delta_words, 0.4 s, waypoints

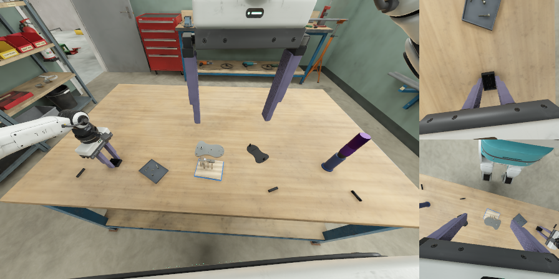R 46 172 222, 0 100 1, -100 0 -6, 128. L -453 562 363, 0 100 0, -12 0 -99, 36. Base. Head -4 48. Camera 578, 0 74 67, 100 0 0

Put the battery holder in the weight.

R right 104 down 52 near 9 cw 26 L right 69 up 47 near 5 tipaway 0 close 6 B500500500
